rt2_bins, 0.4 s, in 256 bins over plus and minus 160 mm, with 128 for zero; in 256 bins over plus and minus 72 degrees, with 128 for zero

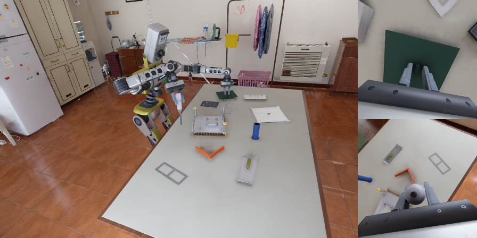R 434 -291 327, 46 -32 -82, -57 -82 0, 35. L 447 514 31, 3 -5 -100, -83 -56 1, 26. Base. Camera 1033 -1212 873, -48 71 -52, 86 51 -9

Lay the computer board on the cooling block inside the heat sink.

0 128 128 128 128 128 128 221 128 128 126 128 128 128 254 128 128 128
